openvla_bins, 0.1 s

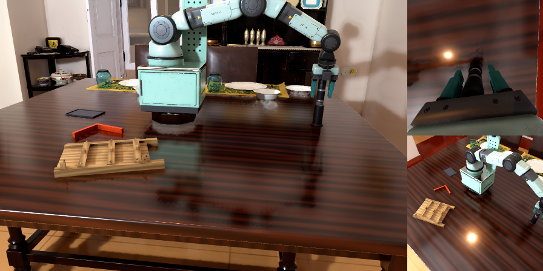R 490 -173 1416, 2 86 51, 99 5 -12, 58. Camera 429, 1 -94 -33

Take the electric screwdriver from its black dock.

128 128 128 128 128 128 48
